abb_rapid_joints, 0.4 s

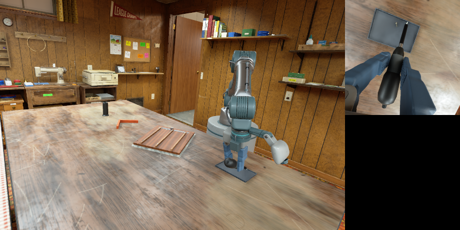R joints -33 49 69 7 74 27, 547 369 832, -25 -1 -97, -6 100 0, 30. Torso joints 54. Base. Camera 1193 682 1213, -64 -71 -28, -75 66 7
MoveAbsJ [-32.9,49.1,68.7,7.3,74.3,26.8], vmax, fine, tool0;
g_MoveTo 30.2;
Set_torso [54.2];
Set_base [0.0,0.0,0.0];

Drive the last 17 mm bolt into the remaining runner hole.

MoveAbsJ [-32.8,49.5,67.9,7.4,74.9,26.9], vmax, fine, tool0;
g_MoveTo 21.4;
